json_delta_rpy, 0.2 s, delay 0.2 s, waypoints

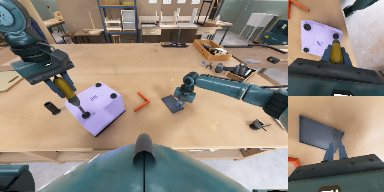R 510 -237 48, 0 0 -100, -51 -86 -1, 16. L 356 270 317, 0 0 -100, -83 56 0, 29. Base. Head 0 46. Camera 110 0 547, 69 0 -72, 0 -100 0

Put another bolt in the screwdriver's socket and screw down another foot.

{"right": {"position": {"x": -0.3, "y": -0.3, "z": 0.4}, "rotation": {"roll": 0.1, "pitch": -0.1, "yaw": -0.2}}, "left": {"position": {"x": 0.3, "y": -2.7, "z": 1.2}, "rotation": {"roll": 0.3, "pitch": 0.1, "yaw": 0.0}, "grip": 0.00}, "base": {"forward": 0.0, "left": -0.4, "turn_left": 0.0}, "head": {"pan": 0.0, "tilt": -0.2}}
